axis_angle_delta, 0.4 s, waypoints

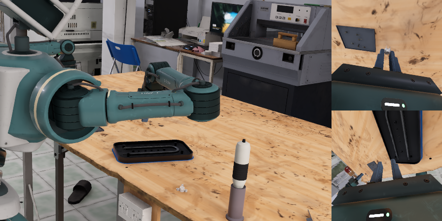R 442 -28 150, 21 53 -82, -45 -69 -56, 24. L 451 467 92, 4 -15 -99, 30 94 -13, 15. Base. Camera -483 -1133 592, 65 71 -28, 75 -66 6

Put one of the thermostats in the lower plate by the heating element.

right position: -4.8 -0.1 8.0; rotation: 0.97 -0.22 -0.11 34.7
left position: -0.8 -9.5 3.3; rotation: -0.80 -0.11 0.59 20.6; gripper: 0.0
base: 0.0 0.0 0.0
